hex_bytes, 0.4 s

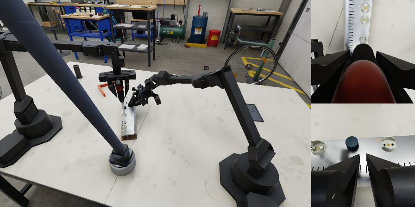R -132 519 671, -70 71 -9, -14 0 99, 8. L -154 400 593, 2 100 -2, -99 2 -16, 35. Camera 571, 0 60 80, 100 -1 0

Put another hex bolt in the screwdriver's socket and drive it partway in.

800800800800800800E0180380575B8088017FDA4A
